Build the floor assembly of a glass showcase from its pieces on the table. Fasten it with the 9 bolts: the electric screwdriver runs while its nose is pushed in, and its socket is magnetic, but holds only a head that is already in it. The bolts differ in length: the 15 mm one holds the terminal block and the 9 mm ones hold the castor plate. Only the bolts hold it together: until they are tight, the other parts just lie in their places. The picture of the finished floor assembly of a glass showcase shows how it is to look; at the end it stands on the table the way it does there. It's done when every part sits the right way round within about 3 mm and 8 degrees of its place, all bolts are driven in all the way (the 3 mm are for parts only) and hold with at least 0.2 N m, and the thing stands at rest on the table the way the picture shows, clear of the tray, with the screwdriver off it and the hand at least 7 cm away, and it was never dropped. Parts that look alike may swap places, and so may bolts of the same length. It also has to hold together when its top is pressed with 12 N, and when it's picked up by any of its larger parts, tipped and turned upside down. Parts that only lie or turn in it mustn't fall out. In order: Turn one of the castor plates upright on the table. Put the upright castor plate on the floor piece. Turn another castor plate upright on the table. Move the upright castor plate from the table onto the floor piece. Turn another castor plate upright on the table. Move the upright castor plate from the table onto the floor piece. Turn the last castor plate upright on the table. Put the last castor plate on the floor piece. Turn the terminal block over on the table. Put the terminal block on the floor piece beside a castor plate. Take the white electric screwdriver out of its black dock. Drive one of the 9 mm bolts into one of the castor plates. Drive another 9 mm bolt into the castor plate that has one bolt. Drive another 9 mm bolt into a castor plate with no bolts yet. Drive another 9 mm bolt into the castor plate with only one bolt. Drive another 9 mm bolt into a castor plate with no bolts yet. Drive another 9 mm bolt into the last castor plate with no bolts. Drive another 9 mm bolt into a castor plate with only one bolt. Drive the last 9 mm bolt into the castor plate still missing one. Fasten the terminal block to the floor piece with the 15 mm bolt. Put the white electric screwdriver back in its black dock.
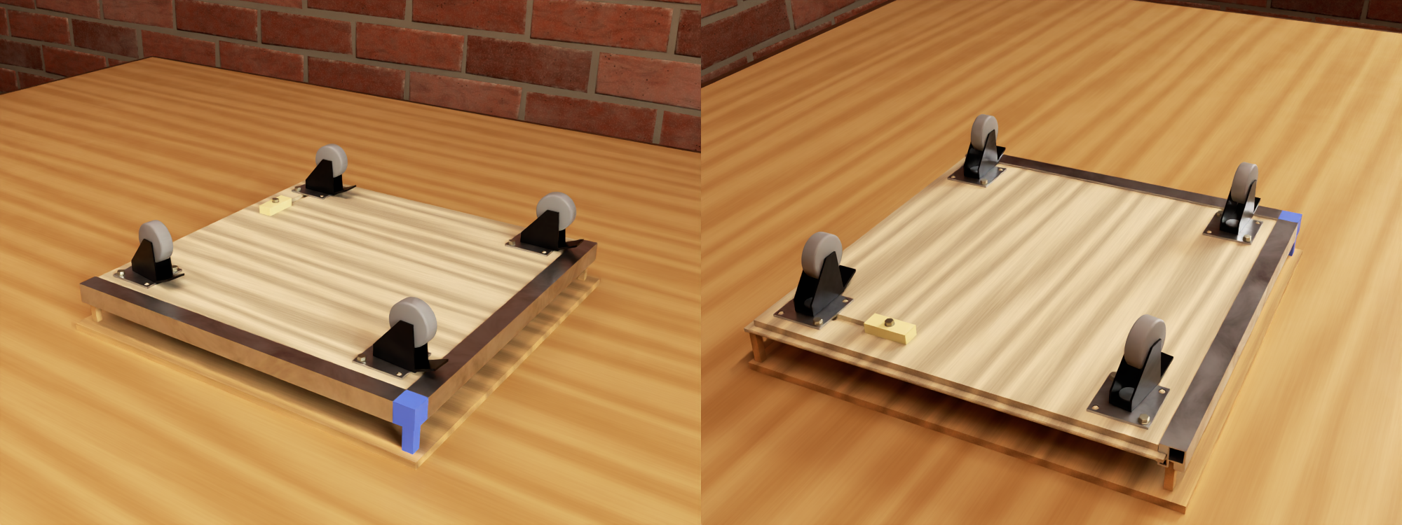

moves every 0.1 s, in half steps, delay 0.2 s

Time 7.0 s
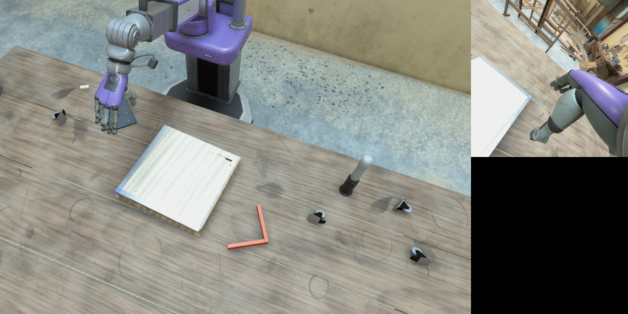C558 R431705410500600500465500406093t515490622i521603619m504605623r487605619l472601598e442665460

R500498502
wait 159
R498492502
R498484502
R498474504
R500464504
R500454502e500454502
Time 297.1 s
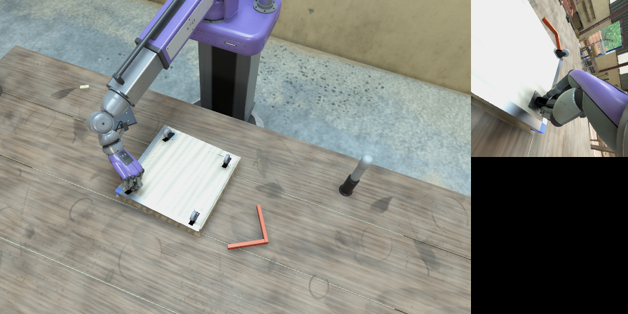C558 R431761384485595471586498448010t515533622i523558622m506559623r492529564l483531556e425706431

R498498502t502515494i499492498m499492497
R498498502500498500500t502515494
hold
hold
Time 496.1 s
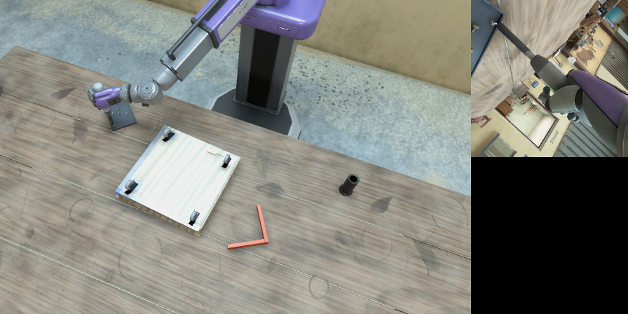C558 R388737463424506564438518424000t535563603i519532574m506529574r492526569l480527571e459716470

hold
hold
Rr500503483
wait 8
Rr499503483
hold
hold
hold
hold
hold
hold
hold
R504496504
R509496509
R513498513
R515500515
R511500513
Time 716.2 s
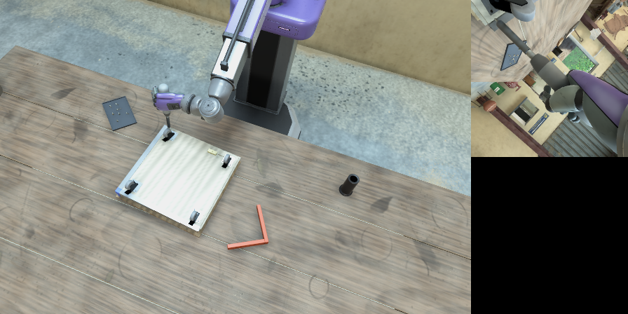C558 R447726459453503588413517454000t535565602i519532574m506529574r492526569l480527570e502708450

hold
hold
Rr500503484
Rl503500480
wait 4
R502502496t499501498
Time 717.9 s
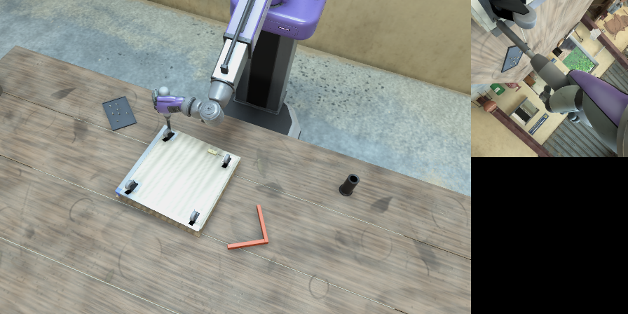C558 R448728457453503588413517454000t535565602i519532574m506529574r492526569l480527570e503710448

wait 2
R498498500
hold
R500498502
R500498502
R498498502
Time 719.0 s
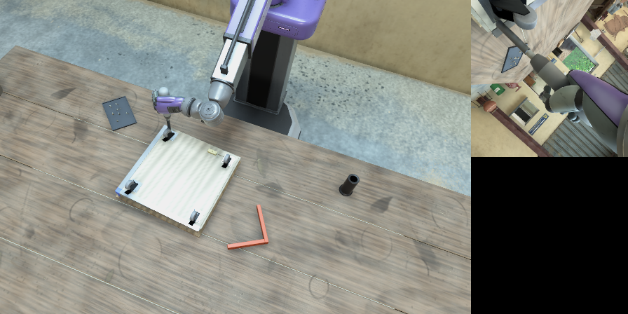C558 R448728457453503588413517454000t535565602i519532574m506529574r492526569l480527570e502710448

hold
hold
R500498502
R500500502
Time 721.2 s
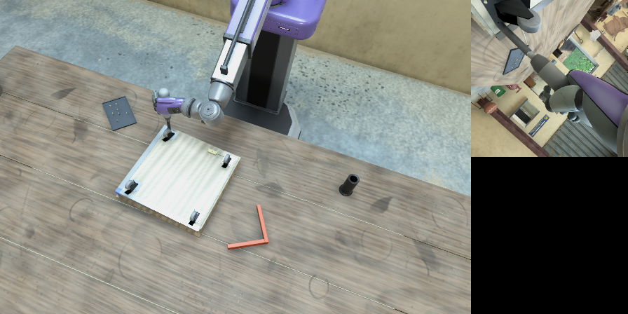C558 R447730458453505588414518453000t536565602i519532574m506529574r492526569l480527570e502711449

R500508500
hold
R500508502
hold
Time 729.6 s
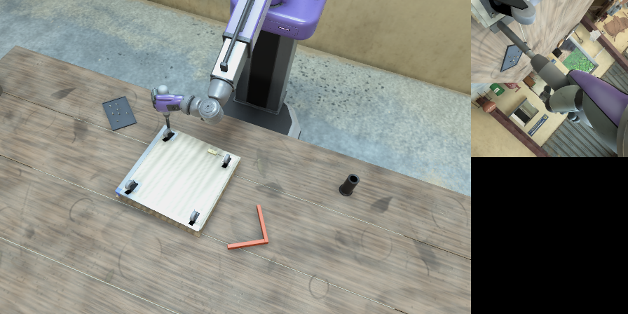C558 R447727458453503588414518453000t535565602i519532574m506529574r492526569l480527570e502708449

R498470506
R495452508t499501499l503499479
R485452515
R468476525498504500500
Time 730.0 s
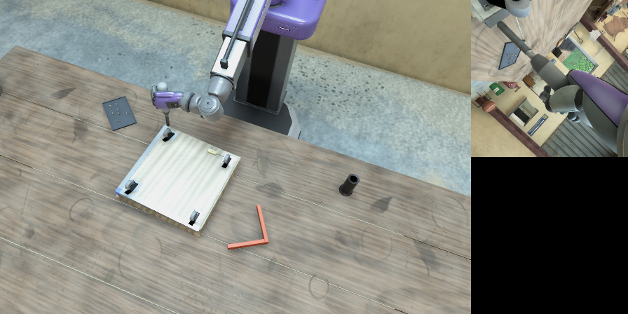C558 R447721458453503588414518453000t535565602i519532574m506529574r492526569l480527570e502703450

R449500532500506500500t499502499
R433520536500508500500
R422532540500510500500l502499479
R418536543498510500500
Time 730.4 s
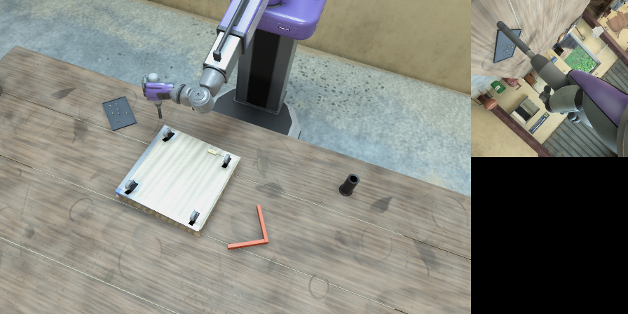C558 R437720465457503590412518457000t535565602i519532574m506529574r492526569l480527570e492703454

R420538543498508498500
R420538545498508498500
R422538544498508500500
R426536544496506500500
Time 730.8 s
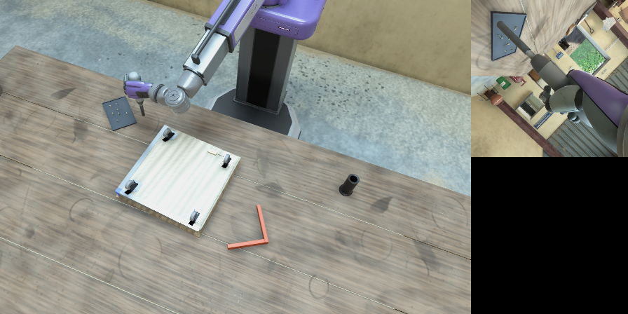C558 R419728474464503593409519464000t535565602i519532574m506529574r492526569l480527570e475710458

R438530541496506500500
R455520530l503499479
R474510518498502500500
R491502507
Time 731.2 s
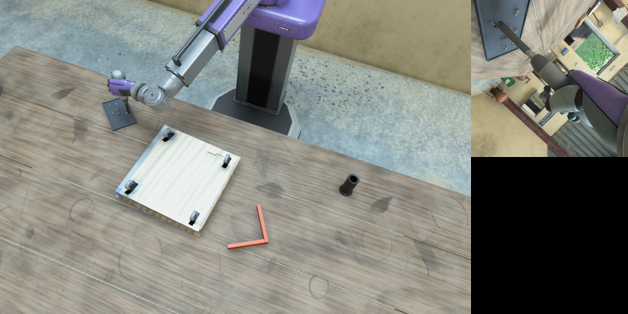C558 R406735482468504595407518468000t535565602i519532574m506529574r492526569l480527570e462716462

hold
Rr499502483
hold
hold
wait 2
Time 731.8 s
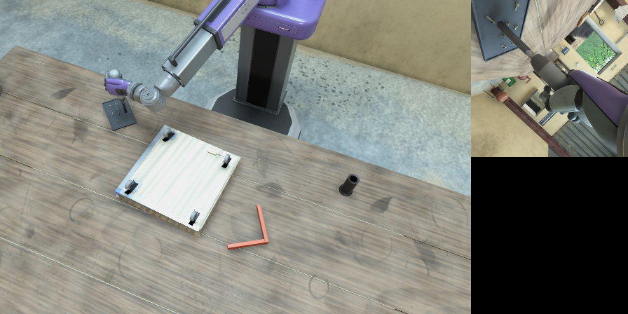C558 R405736483469504595407518469000t536565602i519532574m506529574r492526569l480527570e461716463

hold
hold
hold
Rt499503499
hold
hold
hold
hold
Rr500502483
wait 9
Rt499502498
hold
hold
hold
hold
hold
hold
Rt499502500
hold
hold
hold
R500498502
R499500508
R501504512
R501508508
R500508502
R500506500t498503498
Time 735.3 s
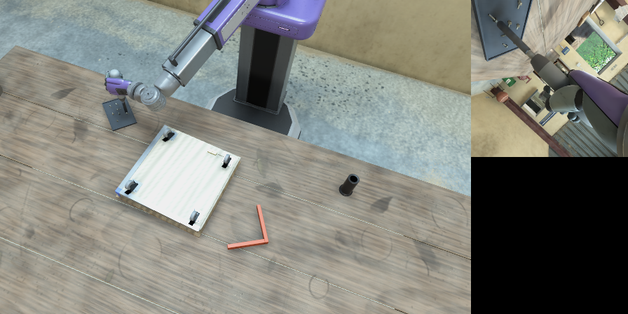C558 R405737484469504595407518468000t536565602i519532574m506529574r492526569l480527570e461717464

R500504502
R502504502
R500502502498498500500
R496500500498486500500
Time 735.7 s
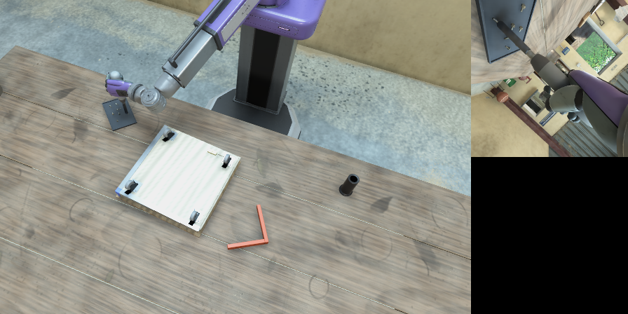C558 R405739484469504595407518469000t535565602i519532574m506529574r492526569l480527570e461719464

R492500499498474500500
R490500499500468500500
R490500497500466500500
R490500495500466500500
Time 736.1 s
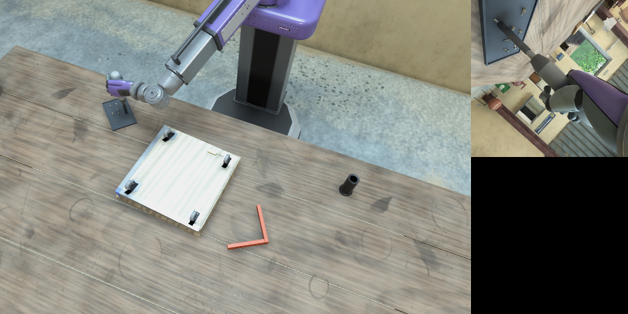C558 R403739484454504589413518454000t535565602i519532574m506529574r492526569l480527570e464718469

R493500493500466500500
R493498493500466500500
R493498493500466500500
R493498493500466500500
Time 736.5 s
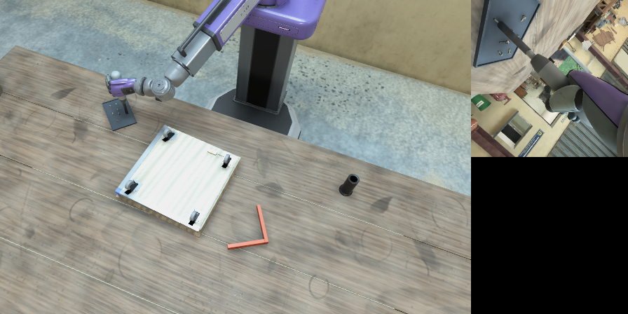C558 R400739481434505575426518435000t535565602i519532574m506529574r492526569l480527570e468718479

R493496493500466500500
R493498493500466500500t499502498
R495498492500466500500
R497498490500466500500
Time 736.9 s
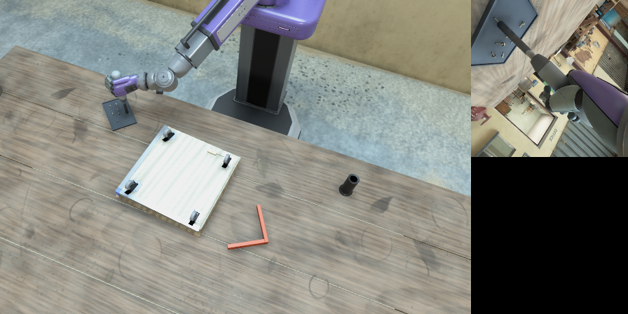C558 R398739479418504557444518419000t535565602i519532574m506529574r492526569l480527570e470717489

R499498488500468498500t499502499
R502498494500480498500
R506498502
hold
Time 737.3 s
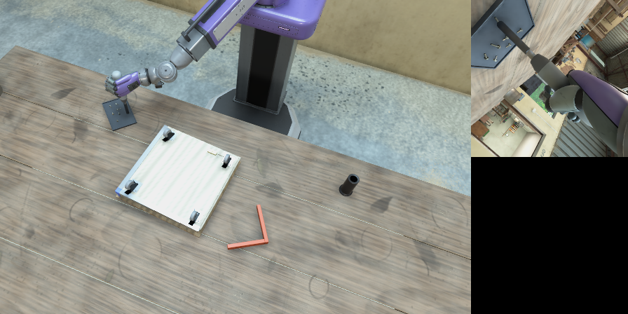C558 R397739476408504540461518410000t535566601i519532574m506529574r492526569l480527570e470717496

R502498500500498500500r499502483
R500496500t499502500
R502494500
R502488500
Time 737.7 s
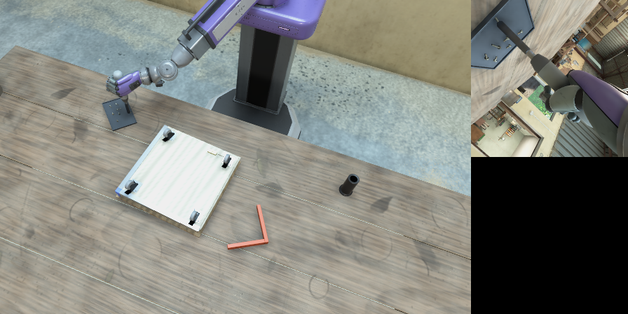C558 R398739476408503539463518409000t535565601i519532574m506529574r491526569l480527570e471717497

R504486500500502498500
R506486504498508500500
R505490508496516502500
R503494510496524504500l503500480
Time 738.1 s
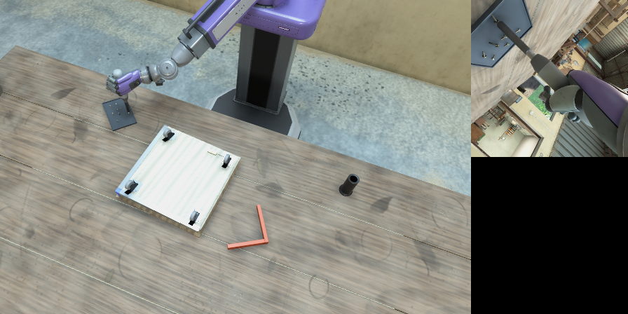C558 R398736476409503541460518410000t536565602i519532574m506529574r491526569l480527570e471715496

R503496510498530504500t499502498
R503498508498532502500r500502483
R501500506498534498500
R499502506500534496500
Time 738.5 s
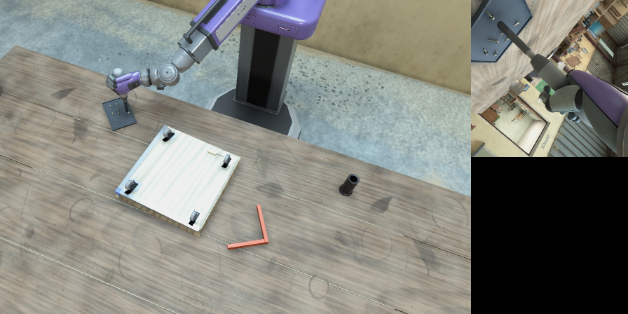C558 R399736479419502558443515419000t536565602i519532574m506529574r491526569l480527570e472716489

R499504506500532496500l502499480
R500504504501528494500
R498504502501522494500t498502499
R498502502498514496500
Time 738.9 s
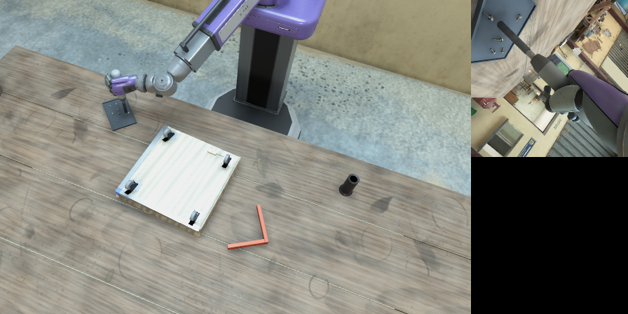C558 R400737481434503575427517434000t536565601i519532574m506529574r492526569l480527570e468717479

hold
Rt499502499
hold
hold
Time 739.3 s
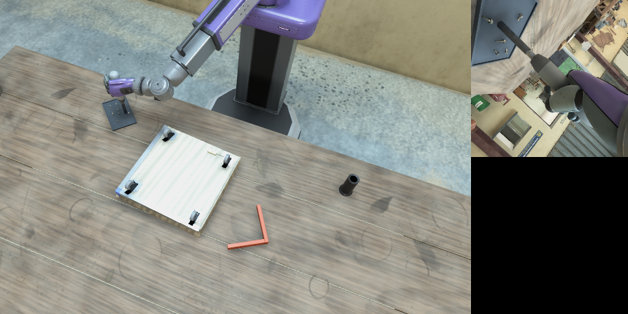C558 R400738481438504579423518439000t535566602i519532574m506529574r492526569l481527570e467717476

hold
Rl503500480
hold
hold
hold
hold
hold
hold
hold
Rl502499480
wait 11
Rl503500480
hold
hold
Rt499503499
hold
hold
hold
hold
hold
Rl502499480
hold
R500502504r499502483
R499508508t499502499
R501506508
R504502504
R506500504
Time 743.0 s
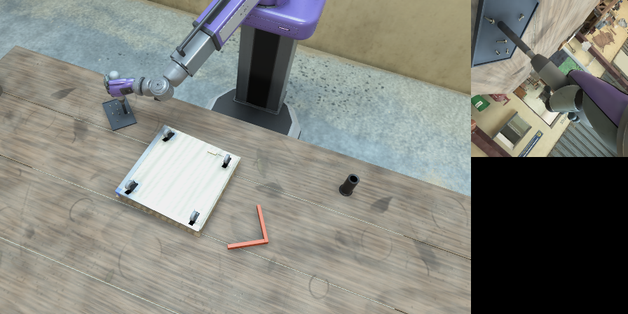C558 R399739482438504579423518439000t535565602i519532574m506529574r491526569l480527570e467718477

R508498505
hold
R506496502
R504494502
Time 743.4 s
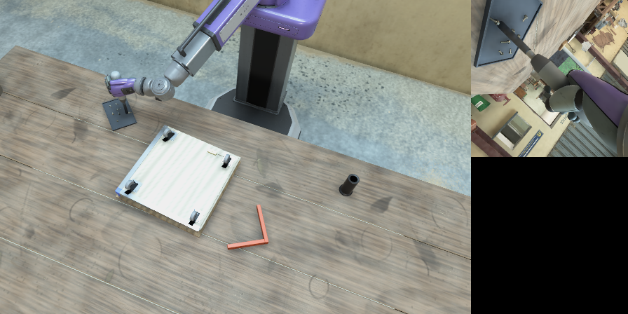C558 R401739482438504579423518439000t536565602i519532574m506529574r491526569l480527570e468718477

R504492502
R504490502l503500480
R506490501
R506492501
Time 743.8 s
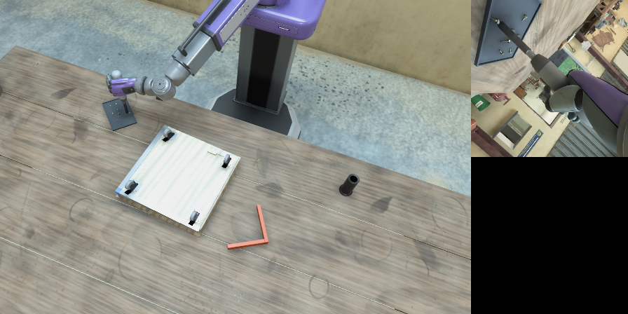C558 R401738483438504579423518439000t536565602i519532574m506529574r491526569l480527570e468717478

R504494500t498502498r500503483
R504496502
R506496502
R506496502
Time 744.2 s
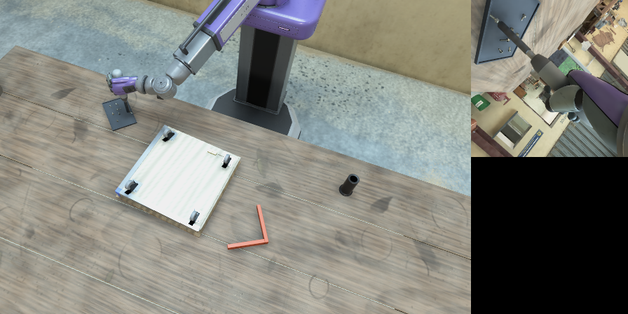C558 R402737483438504579423518439000t535565602i519532574m506529574r492526569l480527570e469716478

R506498502
hold
Rt499502500
Rl502499480
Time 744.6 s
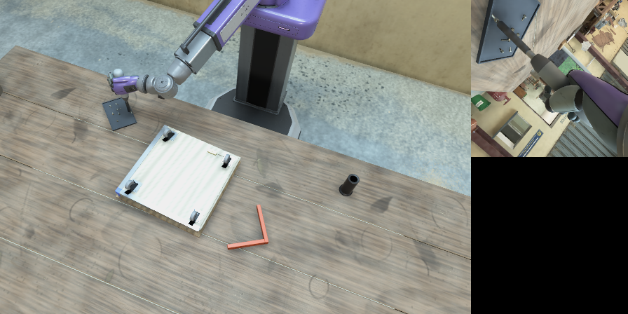C558 R403737483438504579423518439000t535566601i519532574m506529574r492526569l480527570e470716478

hold
Rt499502499
hold
hold
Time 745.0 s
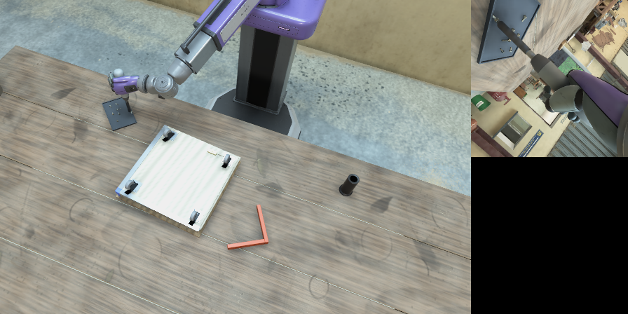C558 R403737483438505579423518439000t535565602i519532574m506529574r492526569l480527570e470716478

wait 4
Rt499502498l503500480
hold
hold
hold
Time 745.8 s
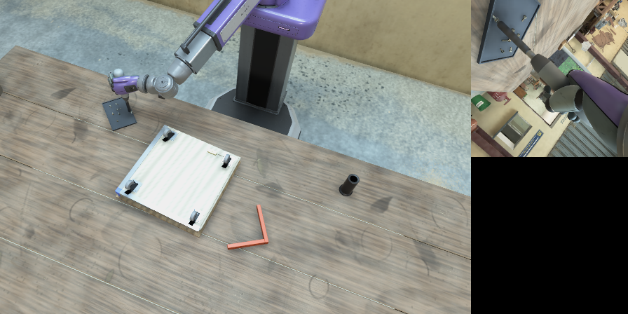C558 R403737483438505579423518439000t535565601i519532574m506529574r492526569l480527570e470716478

hold
Rr499502483
hold
hold
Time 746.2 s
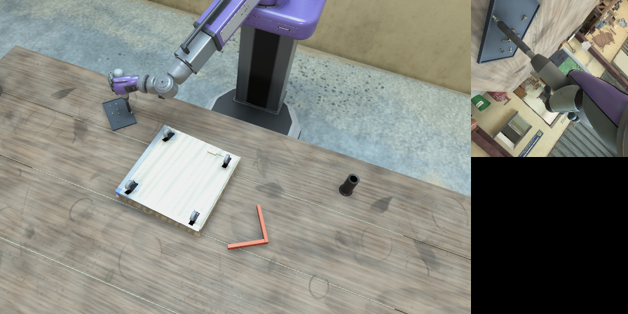C558 R403737483438505579423518439000t535565601i519532574m506529574r492526569l480527570e470716478

Rt499502500
Rl502499480
hold
hold
hold
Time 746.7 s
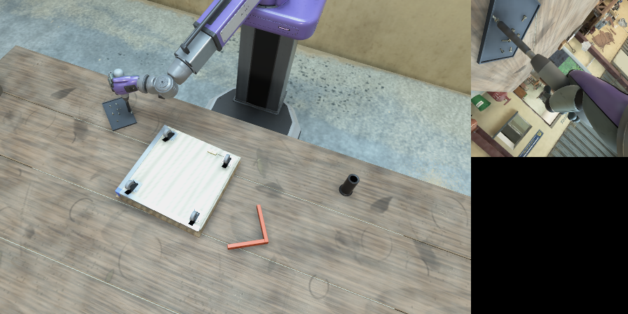C558 R403737483438505579423518439000t536565602i519532574m506529574r491526569l480527570e470716478

hold
Rr500503483
hold
Rt498502498
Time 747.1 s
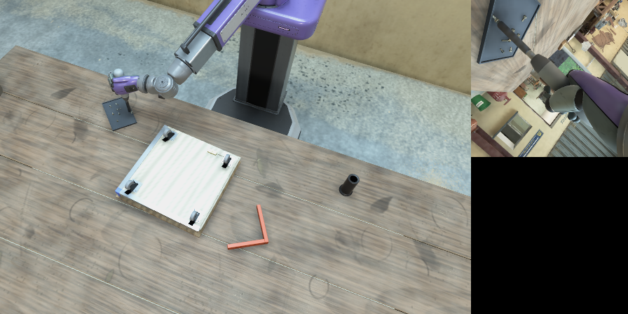C558 R403737483438505579423518439000t536565602i519532574m506529574r491526569l480527570e470716478

Rl503500480
hold
Rt499502499
hold
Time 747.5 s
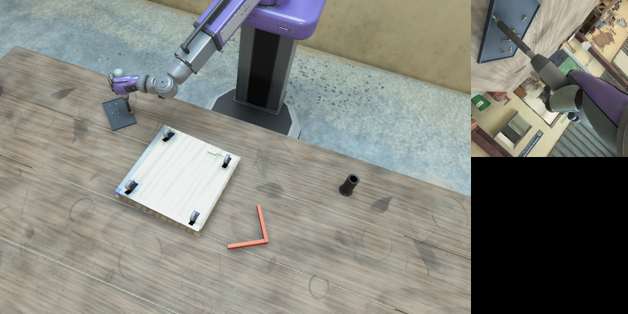C558 R403737483438505579423518439000t535565601i519532574m506529574r492526569l480527570e470716478

hold
hold
hold
hold
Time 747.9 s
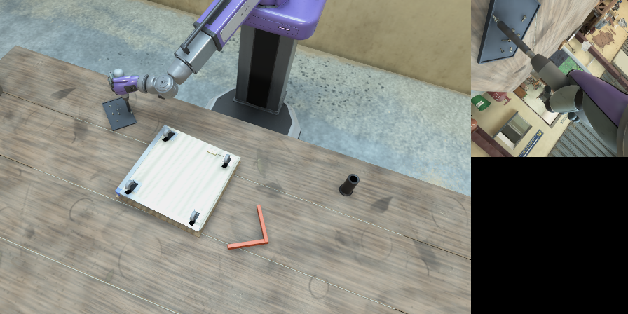C558 R403737483438505579423518439000t535565602i519532574m506529574r492526569l480527570e470716478

hold
hold
hold
Rl502499480
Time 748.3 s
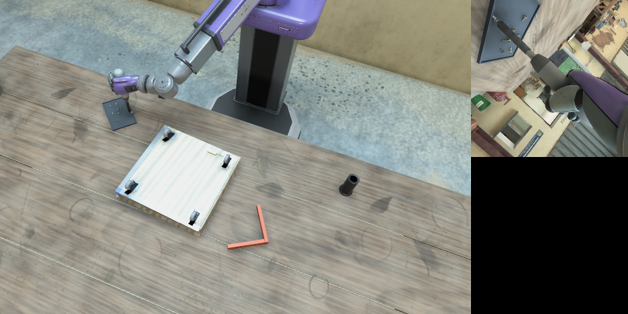C558 R403737483438505579423518439000t535565602i519532574m506529574r492526569l480527570e470716478

R500494500
R500492500
R502492502
R506492502
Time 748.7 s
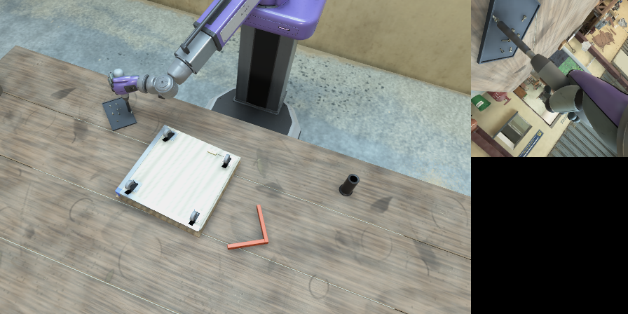C558 R403737483438505579423518439000t535565602i519532574m506529574r492526569l480527570e470716478

R508490503
hold
R504496500
R502498500
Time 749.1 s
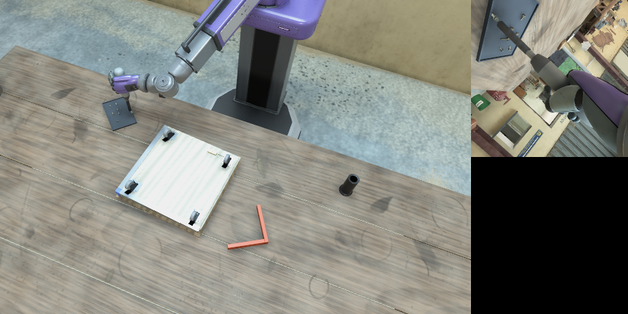C558 R404735483438504579423518439000t535565602i519532574m506529574r492526569l480527570e471715478

hold
Rl503500480
Rt499503499
Rr499502483
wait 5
Rl502499480
hold
hold
Rr500502483
hold
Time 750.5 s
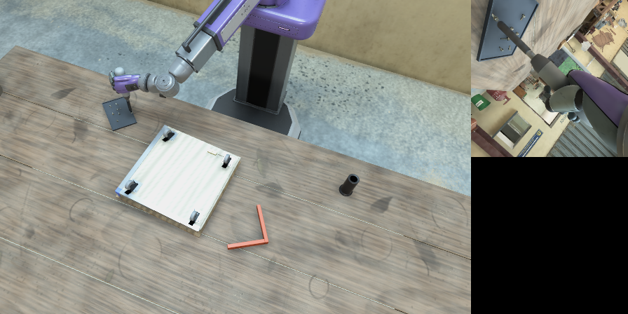C558 R404735483438504579423518439000t536565602i519532574m506529574r492526569l481527570e471715478

Rt499502498
hold
hold
hold
Rl503500480
hold
hold
Rt499502500
hold
hold
hold
hold
Rl502499480
hold
Rt498503498
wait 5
R504498502500506500500
R506498504500514500500
R508498505498522500500
R510498503498524500500
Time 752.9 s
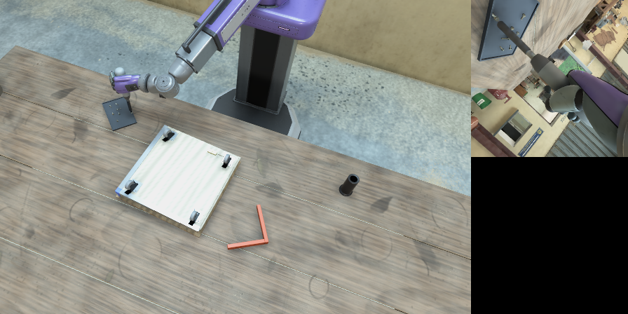C558 R405735483442504581420518442000t535565602i519532574m506529574r492526569l480527570e471715476

R508498501498518498500
Rt499502498
R502498502500502500500l503500480
hold
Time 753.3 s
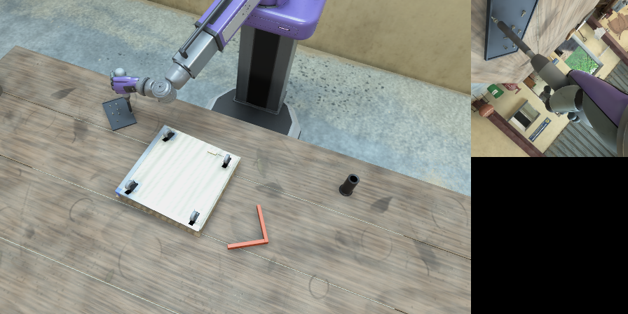C558 R407736484452504588414518452000t535565602i519532574m506529574r492526569l480527570e469715471

Rt499502499
hold
hold
Rr499502483
hold
hold
Rt499502500l502499480
hold
hold
hold
Rt499502498
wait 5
Rr500503483
Rl503500480
hold
hold
hold
hold
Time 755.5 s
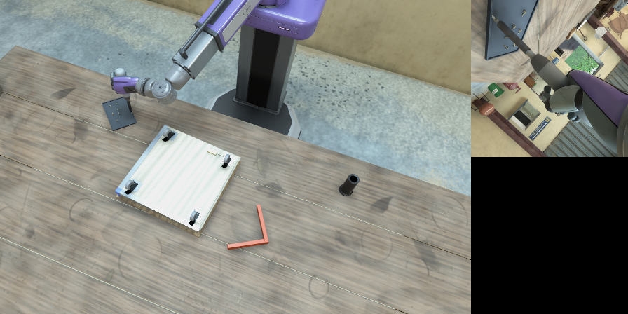C558 R407736484452504588414518453000t535565602i519532574m506529574r492526569l480527570e469716471

hold
hold
hold
hold
hold
Rt498502499
Rl502499480
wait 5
Rt499503499
R500500502r499502483
R500504502
R502504502
R502502502
R502502502
hold
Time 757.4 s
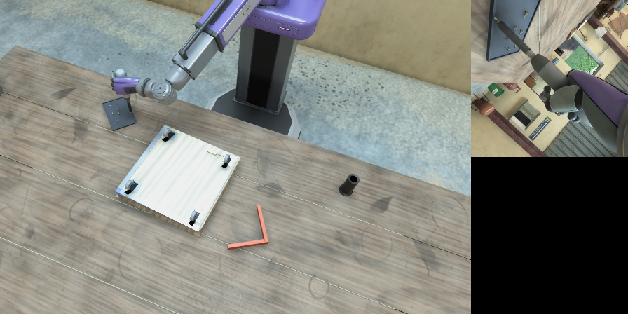C558 R407737484452504588414518453000t535565602i519532574m506529574r491526569l480527570e469717471

hold
Rl503500480
hold
hold
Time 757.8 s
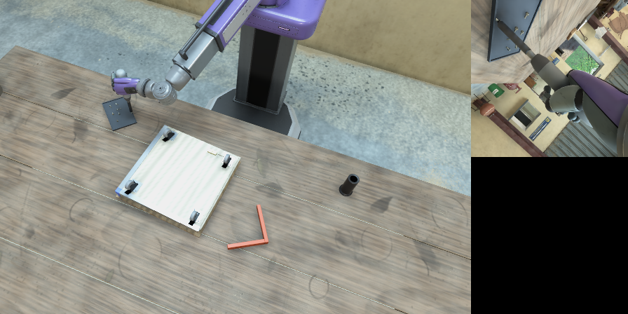C558 R407737484452504588414518453000t535565602i519532574m506529574r491526569l480527570e469717471

hold
Rt499502499
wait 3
Rt499502498l502499480
hold
Rr500503483
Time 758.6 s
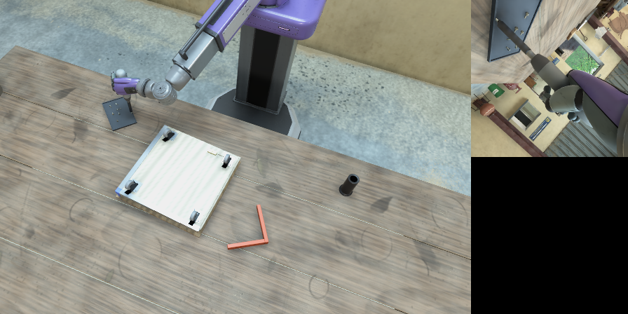C558 R407737484452504588414518453000t535565602i519532574m506529574r491526569l480527570e469717471

hold
hold
hold
hold
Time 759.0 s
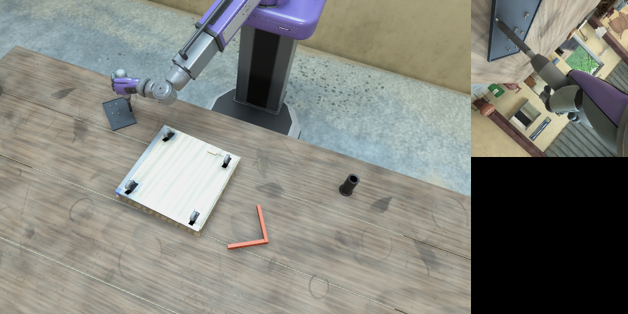C558 R407737484452504588414518453000t535566601i519532574m506529574r492526569l480527570e469717471

Rt499502500
Rl503500480
hold
hold
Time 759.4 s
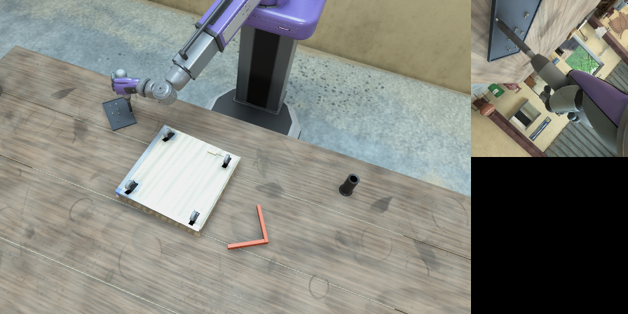C558 R407737484452504588414518453000t536565602i519532574m506529574r492526569l480527570e469717471

hold
hold
hold
hold
